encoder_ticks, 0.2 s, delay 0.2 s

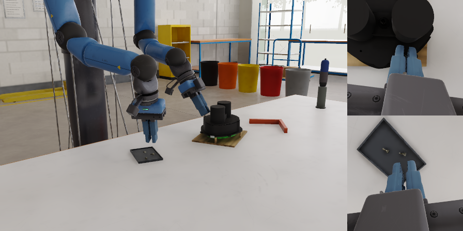R joints -14 15 67 10 -85 -115, 484 -74 67, -11 16 -98, 79 61 1, 9. L joints -14 -14 100 -19 -58 37, 451 188 100, 52 16 -84, 29 -96 0, 6. Torso joints 804. Base. Camera 1277 -635 389, -75 61 -25, 64 77 -1
1888,2220,2806,2162,1078,744,9,1889,1889,3183,1830,1386,2470,6,804,0,0,2048

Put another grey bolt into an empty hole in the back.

1904,2239,2740,2144,1098,620,10,1889,1889,3183,1830,1386,2470,0,804,0,0,2048
